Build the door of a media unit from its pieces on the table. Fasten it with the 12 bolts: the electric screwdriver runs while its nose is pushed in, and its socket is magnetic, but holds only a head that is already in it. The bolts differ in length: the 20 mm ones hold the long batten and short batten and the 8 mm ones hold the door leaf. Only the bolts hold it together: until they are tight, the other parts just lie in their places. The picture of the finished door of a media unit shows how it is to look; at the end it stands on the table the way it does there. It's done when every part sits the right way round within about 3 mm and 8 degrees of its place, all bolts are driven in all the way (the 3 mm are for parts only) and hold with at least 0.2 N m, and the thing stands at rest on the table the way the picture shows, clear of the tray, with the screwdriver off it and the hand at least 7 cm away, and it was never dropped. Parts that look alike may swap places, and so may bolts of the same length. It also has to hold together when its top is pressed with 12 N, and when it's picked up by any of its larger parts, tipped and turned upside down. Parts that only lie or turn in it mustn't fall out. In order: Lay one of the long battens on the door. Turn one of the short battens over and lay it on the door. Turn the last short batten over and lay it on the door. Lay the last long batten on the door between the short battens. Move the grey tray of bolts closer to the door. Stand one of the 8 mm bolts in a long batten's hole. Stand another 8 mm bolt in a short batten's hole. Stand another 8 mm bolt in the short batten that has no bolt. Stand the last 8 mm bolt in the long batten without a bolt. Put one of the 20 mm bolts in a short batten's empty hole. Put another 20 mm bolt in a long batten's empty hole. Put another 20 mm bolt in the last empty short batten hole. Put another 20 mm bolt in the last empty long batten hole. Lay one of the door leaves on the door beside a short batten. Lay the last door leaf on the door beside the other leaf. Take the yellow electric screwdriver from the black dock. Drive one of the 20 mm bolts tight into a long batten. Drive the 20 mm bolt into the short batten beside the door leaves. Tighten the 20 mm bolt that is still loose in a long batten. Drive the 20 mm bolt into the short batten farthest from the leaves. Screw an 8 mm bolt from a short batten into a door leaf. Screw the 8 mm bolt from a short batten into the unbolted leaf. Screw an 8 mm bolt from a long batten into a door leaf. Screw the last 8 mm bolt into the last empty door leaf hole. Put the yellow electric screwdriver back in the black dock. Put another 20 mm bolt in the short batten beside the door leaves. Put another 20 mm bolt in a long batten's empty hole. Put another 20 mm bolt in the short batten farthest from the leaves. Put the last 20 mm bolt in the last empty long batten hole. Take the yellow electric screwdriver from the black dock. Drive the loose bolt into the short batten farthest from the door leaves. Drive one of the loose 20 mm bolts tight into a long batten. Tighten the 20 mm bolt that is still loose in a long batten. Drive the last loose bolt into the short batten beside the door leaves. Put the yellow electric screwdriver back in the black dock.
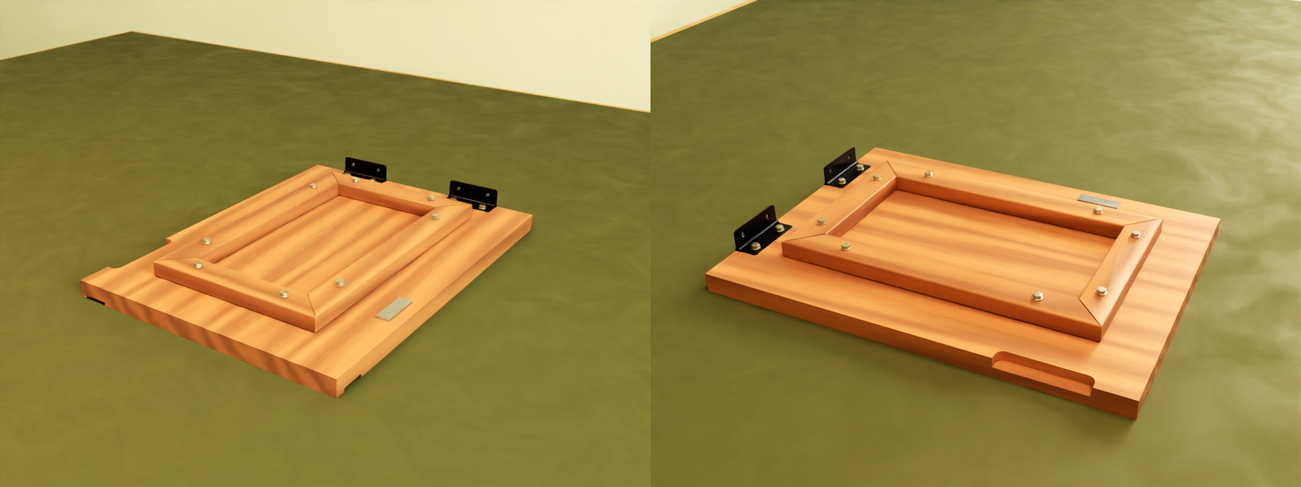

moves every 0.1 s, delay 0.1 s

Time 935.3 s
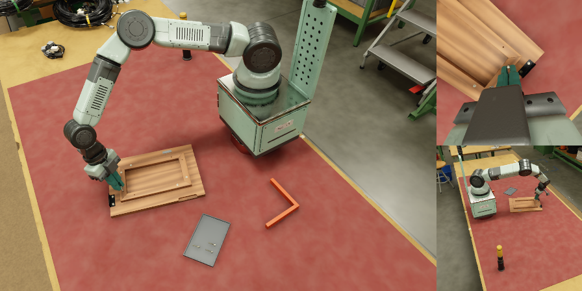C550 R415723395527595486457499410006e440618453

R499502500
hold
R500501500
R500502500
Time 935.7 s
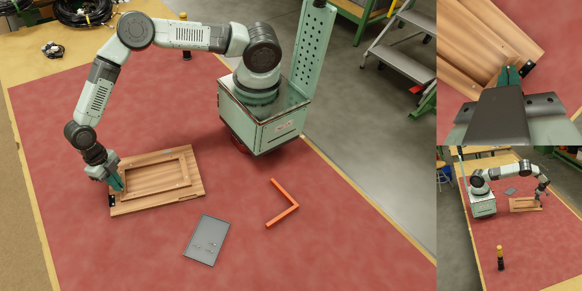C550 R415724395527595486457499410006e440618453

R500502500
R500502500
hold
hold
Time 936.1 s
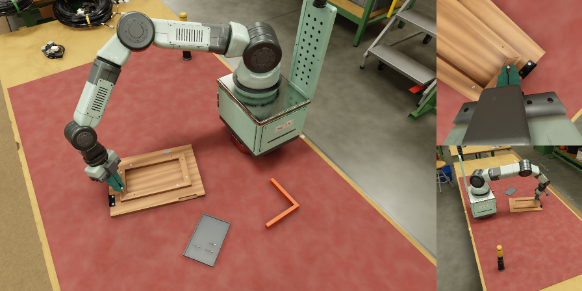C550 R415725395527595486457499410006e440619453

R500501500
hold
R499501500
R500501500
hold
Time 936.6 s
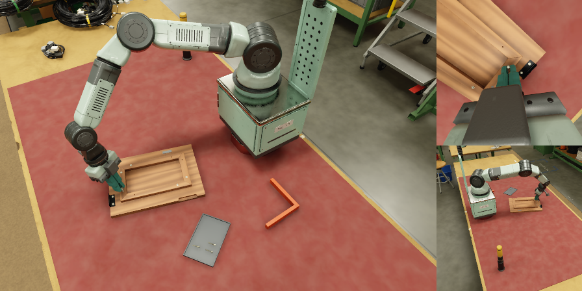C550 R415725395527595486457499410006e440619452

R500502500
hold
hold
R500501500
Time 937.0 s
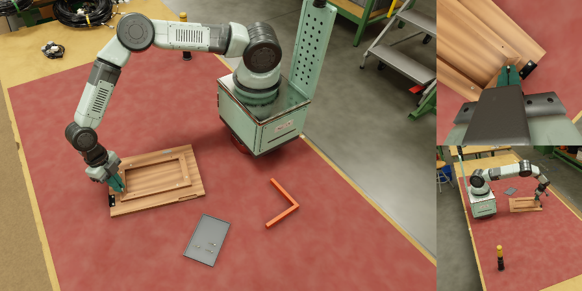C550 R415726395527595486457499410006e440620452

hold
R500502500
hold
hold
